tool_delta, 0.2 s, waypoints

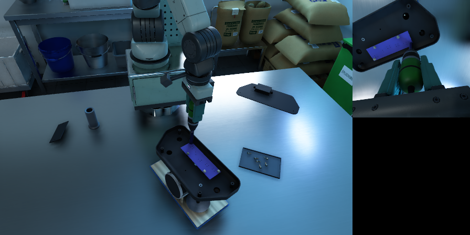R 61 495 535, -1 100 0, -40 0 92, 35. Camera 1517, 1 69 72, 100 -2 0

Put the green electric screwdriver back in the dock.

R501501490500500500491
